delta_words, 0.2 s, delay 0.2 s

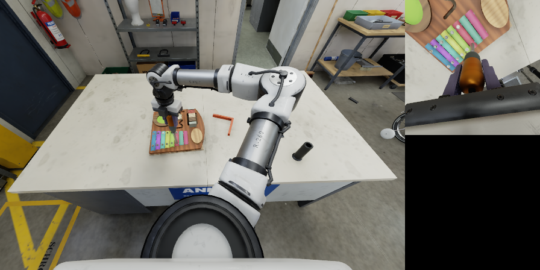R -139 492 455, 1 100 0, 94 -1 -33, 35. Base. Head 0 52. Camera 683, 0 79 62, 100 0 0

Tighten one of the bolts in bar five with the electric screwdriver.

R left 20 up 12 near 4 tipaway 0 close 35 B500500500 E500500
